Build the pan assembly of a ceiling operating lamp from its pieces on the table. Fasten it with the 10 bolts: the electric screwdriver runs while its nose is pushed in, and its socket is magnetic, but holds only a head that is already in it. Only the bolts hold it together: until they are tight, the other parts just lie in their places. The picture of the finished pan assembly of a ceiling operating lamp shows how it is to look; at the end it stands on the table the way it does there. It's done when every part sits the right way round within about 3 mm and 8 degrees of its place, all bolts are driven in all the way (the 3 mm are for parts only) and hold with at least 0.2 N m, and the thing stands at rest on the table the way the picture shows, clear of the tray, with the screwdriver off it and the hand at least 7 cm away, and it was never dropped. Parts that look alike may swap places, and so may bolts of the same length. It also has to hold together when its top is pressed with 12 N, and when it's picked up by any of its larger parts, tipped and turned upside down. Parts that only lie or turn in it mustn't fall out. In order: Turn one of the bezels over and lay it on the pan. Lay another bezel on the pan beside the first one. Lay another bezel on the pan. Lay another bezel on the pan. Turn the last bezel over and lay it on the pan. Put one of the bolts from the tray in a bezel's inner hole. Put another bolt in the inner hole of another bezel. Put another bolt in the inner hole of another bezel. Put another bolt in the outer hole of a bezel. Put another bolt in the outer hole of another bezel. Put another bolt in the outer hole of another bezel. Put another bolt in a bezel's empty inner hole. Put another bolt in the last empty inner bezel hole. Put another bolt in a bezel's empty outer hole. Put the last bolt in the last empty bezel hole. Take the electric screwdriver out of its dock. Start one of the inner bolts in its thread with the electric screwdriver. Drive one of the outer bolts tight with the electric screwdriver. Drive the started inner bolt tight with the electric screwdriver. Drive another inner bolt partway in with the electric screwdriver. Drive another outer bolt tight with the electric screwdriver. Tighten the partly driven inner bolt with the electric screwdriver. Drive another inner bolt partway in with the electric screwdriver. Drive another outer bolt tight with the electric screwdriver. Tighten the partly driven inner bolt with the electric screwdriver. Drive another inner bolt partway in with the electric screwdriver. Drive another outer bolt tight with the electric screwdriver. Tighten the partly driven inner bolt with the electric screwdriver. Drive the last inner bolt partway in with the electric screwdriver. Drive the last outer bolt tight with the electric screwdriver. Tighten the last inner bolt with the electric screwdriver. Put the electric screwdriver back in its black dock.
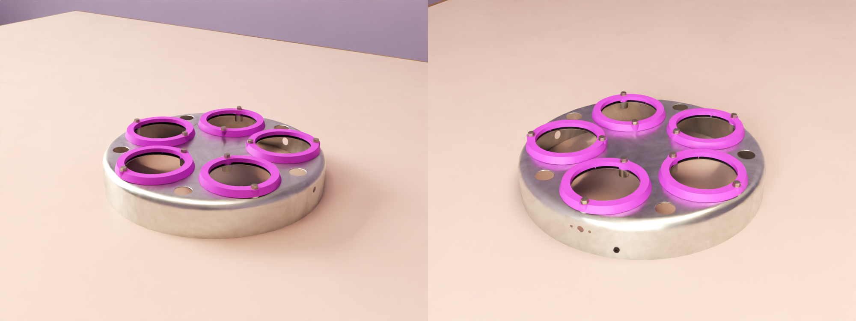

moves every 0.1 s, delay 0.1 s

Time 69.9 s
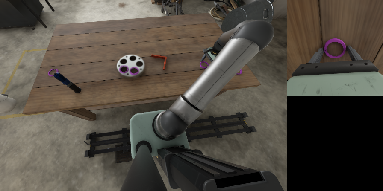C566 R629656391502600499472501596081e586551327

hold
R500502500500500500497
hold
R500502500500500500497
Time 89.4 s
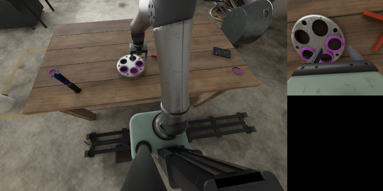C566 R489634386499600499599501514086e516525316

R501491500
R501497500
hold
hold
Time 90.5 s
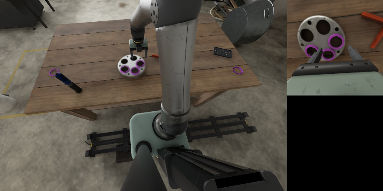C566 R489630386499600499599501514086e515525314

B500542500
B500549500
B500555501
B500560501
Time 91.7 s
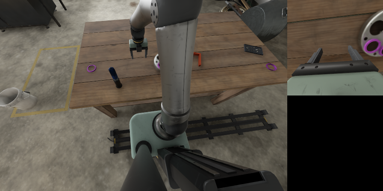C566 R490630386499600499599501514086e517525315

B501550500
B501543500
B499535500
B499526500
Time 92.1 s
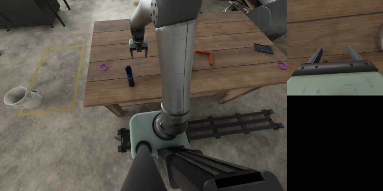C566 R490630386499600499599501514086e515525314

B501517500
B501508500
hold
hold
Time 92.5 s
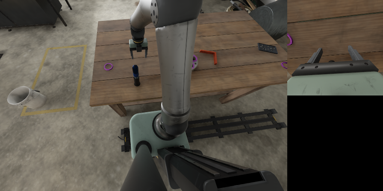C566 R490630386499600499599501514086e517525314

hold
hold
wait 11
R499500500500499500500
R498501500500497500504
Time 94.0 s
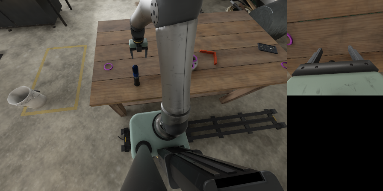C566 R490630386499600499599501514086e516525315

R492501500500490500500
R483502500500483500505
R476503500500476500500
R471504501500470500500
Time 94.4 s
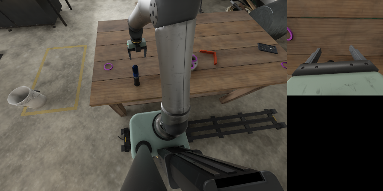C566 R484631386499600499594501533095e515526316

R469504502500468500500
R469504502500468500500
R470504501500468500500
R470503501500467500506
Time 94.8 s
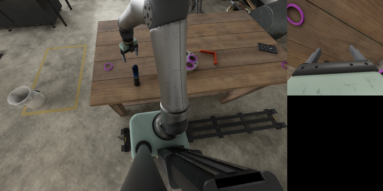C566 R472633386500600498568501574095e512530321

R471501501500467500500
R471499500500468500500
R471499500500468501497
R472500500500467501500
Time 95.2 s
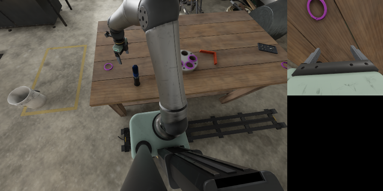C566 R462633386501600498530501596101e509533324

R472500501500467500500
R471501500500468500500
R470503500500468500500
R470505500501467500500
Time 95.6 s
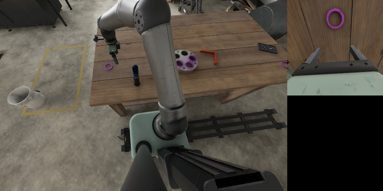C566 R450633386502600499479502598098e506538329

R469509500500467501500
R470512500500468501500
R473514501500470500500
R475515500500473500500
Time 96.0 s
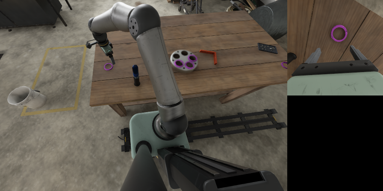C566 R438637387502600500435502576098e500546334

R482517500500481500500
R489518500501489500500
R494515501501495501500
R497508501
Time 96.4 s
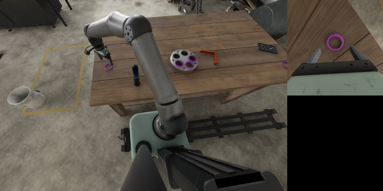C566 R430644388502600500415502552098e495553338

R499503500500500500500
R500501500
hold
hold
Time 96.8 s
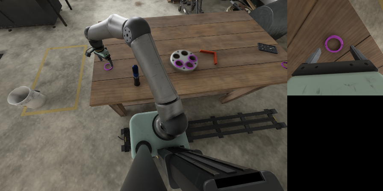C566 R429646388502600501414502551098e494555339

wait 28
R500501500500500500497
R501504499500501500507
R501507498500502500493
R501512497500504500500
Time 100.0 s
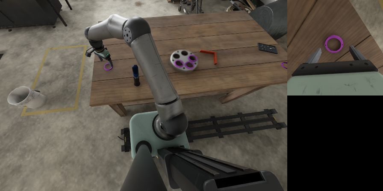C566 R430647388502600501414501552095e494555339

R500517496500505500500
R500517497500504500500
R500513499
R500508500
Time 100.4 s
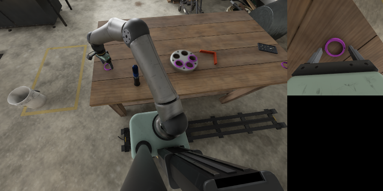C566 R430653387502600500418501557088e493556339

R500504500
hold
R501501500
hold
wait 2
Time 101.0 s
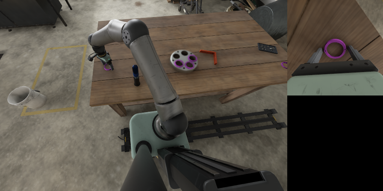C566 R430656387502600500418501557088e493557340

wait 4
R500501500500500500497
hold
R500501500500500500497
hold
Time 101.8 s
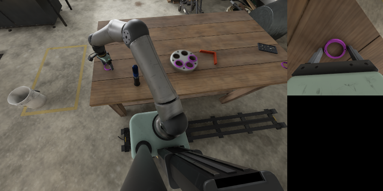C566 R430656387502600500418501557082e493557340

R500501501500500500497
hold
R500501500500500500497
hold
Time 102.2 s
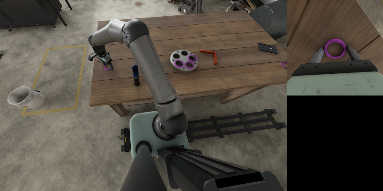C566 R430656387502600500418501557077e493557340

R500501500500500500497
hold
R500501500500500500497
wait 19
R500500500
R501498501
R503493501500501500500
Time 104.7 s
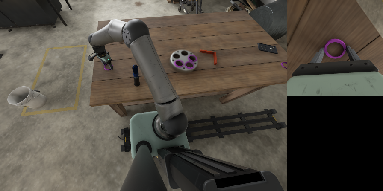C566 R430655387502600500418501557074e493557340

R508483501500505500500
R516476502500510500500
R525471506500515500500
R533472507500520500500
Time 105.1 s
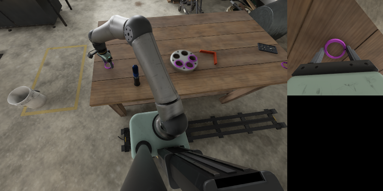C566 R435648387501600500425501566074e499550337

R541479507500525500500
R547488506500528499500
R549495506500530499500
R549497505500530500500
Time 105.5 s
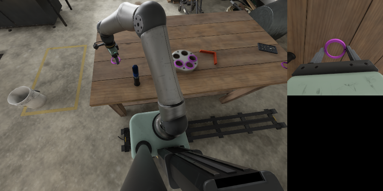C566 R451640389502600500450501587074e506542334

R549497506499530500500
R548498509499531500500
R549501511500531500500
R550502511500530499500
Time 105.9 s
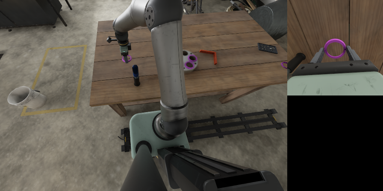C566 R471639391501600499496501600074e515535330

R550500508500530499500
R550499507500530500500
R549499507500531500500
R548501507500531500500
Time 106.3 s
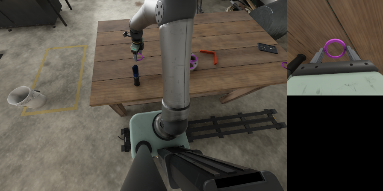C566 R492639395500600499541501591074e521532328

R548501506500530500500
R550501506500530500500
R550501507500530499500
R550500507500530499500
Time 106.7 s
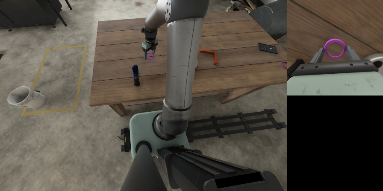C566 R512639398499600499578501562074e527531327

R551499508500531500500
R552499508500531500500
R551501507500530500500
R550502507500530500500
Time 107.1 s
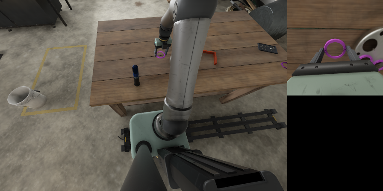C566 R534639403499600499598501519074e533532328

R550503508500530500500
R547504508500529500500
R542504506500526500500
R533506504500521500500
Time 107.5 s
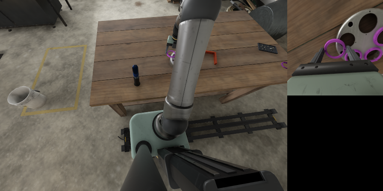C566 R556640407498600499596501474074e539536333

R520510503500512499500
R509511502500505499500
R503508500
R501504499
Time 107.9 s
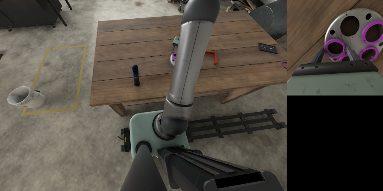C566 R565644409499600499589501454074e541539336

hold
hold
hold
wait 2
R500500500500501500500
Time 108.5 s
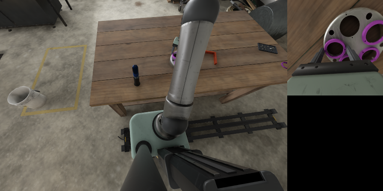C566 R566645409499600499589501454074e542539337

hold
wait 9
R500501500
R499502500
R499503500
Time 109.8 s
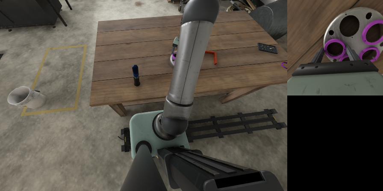C566 R566645409499600499588501453074e542540337

R499504500
hold
hold
hold
